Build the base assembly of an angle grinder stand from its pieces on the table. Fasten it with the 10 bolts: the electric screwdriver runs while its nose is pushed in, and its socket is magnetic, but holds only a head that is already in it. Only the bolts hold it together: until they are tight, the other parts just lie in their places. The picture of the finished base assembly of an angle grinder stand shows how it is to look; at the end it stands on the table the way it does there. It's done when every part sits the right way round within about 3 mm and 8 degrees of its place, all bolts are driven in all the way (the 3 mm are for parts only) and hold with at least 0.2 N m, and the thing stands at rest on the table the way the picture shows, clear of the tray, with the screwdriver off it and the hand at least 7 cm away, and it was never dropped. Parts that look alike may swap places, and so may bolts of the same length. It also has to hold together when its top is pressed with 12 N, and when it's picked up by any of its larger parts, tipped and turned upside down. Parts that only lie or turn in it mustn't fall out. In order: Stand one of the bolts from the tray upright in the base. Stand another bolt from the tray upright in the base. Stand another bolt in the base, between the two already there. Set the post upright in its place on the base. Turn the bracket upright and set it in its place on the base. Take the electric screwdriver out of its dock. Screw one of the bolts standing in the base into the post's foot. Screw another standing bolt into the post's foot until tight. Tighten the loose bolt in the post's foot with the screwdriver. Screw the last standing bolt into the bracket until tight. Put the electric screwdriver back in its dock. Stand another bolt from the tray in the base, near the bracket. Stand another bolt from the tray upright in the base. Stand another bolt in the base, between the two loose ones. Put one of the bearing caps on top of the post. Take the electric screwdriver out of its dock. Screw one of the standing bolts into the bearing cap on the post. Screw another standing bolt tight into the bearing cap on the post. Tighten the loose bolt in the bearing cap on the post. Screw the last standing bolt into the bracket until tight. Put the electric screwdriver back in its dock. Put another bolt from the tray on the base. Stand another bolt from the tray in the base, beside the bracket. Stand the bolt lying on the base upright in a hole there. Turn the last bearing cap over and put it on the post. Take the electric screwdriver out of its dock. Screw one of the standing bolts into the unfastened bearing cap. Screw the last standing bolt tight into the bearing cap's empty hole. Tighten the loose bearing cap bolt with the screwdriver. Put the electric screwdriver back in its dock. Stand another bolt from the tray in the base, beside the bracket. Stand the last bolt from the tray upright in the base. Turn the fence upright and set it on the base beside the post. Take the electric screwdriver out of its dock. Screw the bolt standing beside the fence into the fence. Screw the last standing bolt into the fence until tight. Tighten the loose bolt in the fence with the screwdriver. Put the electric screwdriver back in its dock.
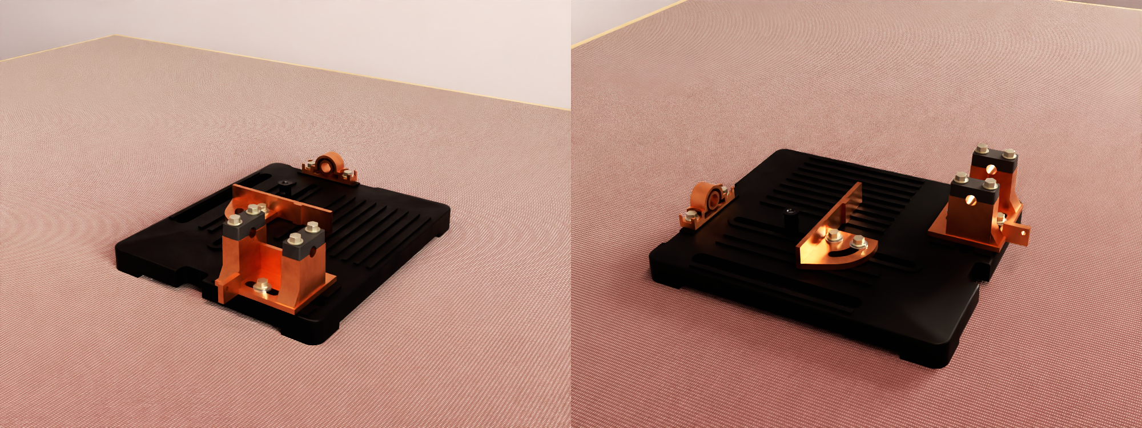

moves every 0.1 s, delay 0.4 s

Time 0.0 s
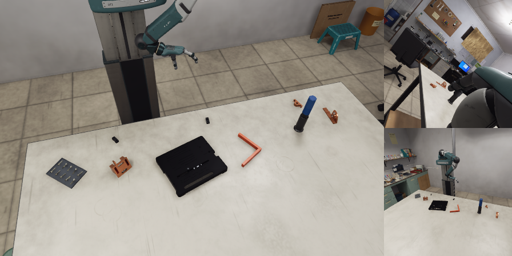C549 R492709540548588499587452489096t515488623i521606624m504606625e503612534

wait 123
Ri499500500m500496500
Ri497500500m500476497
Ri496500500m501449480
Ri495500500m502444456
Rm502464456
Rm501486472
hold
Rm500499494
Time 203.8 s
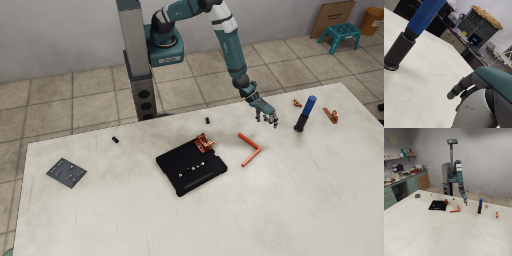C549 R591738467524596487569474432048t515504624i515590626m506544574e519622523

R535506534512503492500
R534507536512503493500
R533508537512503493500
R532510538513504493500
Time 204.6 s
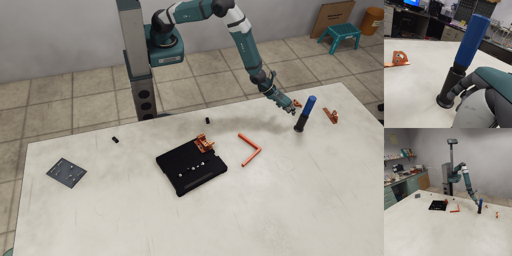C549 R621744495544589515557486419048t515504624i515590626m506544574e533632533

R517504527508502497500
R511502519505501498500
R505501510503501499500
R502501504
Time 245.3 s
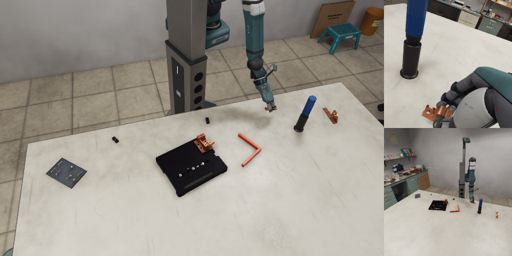C549 R600743496538593503505501400010t515534624i524558626m506559626e557615554

R497500498
R502500501
R505500504500499500500
R504500503
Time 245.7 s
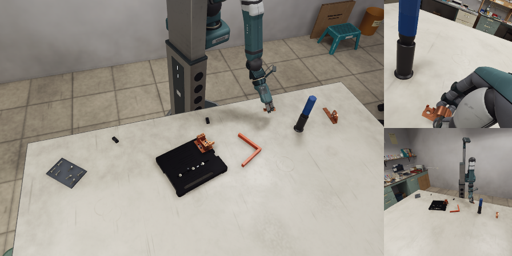C549 R596743493538593501501501400010t515534624i524558626m506559626e556615553

hold
hold
hold
hold
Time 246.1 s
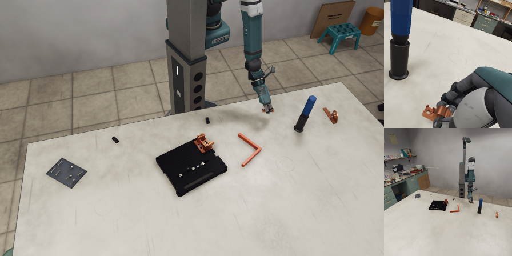C549 R596743493538593501501501400010t515534624i524558626m506559626e556615553

R500500501
hold
R500500500
hold
hold
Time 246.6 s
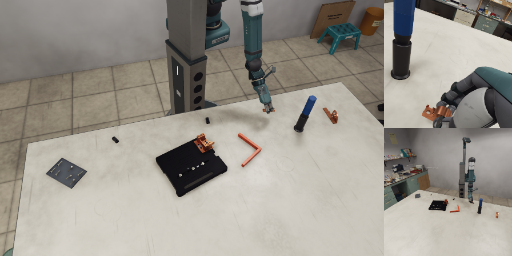C549 R596743493538593502501501400010t515534624i524558626m506559626e556615554

R500501500i498492497
R500503500500501499500
R500507499501502499500
R499512499501502499500
R499515499
R499517499500501499500
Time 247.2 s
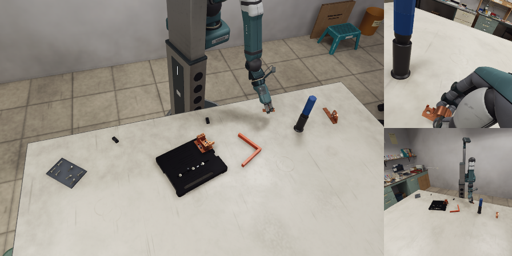C549 R597744493538592501501501400010t515533624i524558626m506559625e556616553

R500515499500501499500
R500512500
R500508501
R499505501
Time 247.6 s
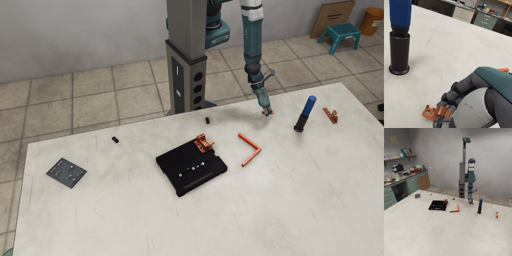C549 R596750493539592502499502400010t515533624i524558626m506559625e558620550

R499502500
hold
hold
R500500500
